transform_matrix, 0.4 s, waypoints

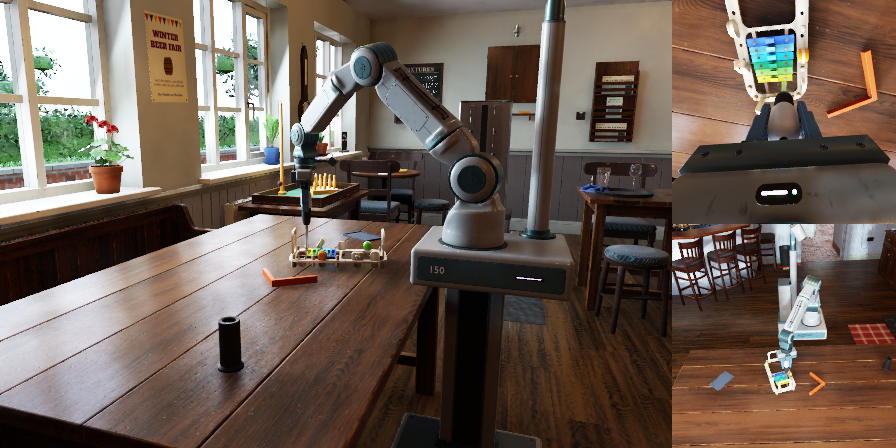R -140 -528 187, -3 -1 -100, 95 30 -3, 34. Base. Camera 1313 100 444, -92 -34 -19, -34 94 0
matrix: -0.303 0.952 -0.034 -0.140 0.953 0.303 -0.008 -0.528 0.003 -0.035 -0.999 0.187; gripper: 0.034
base: 0.000 0.000 0.000

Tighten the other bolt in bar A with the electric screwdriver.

matrix: -0.303 0.953 -0.003 -0.139 0.953 0.303 -0.003 -0.528 -0.002 -0.004 -1.000 0.184; gripper: 0.000
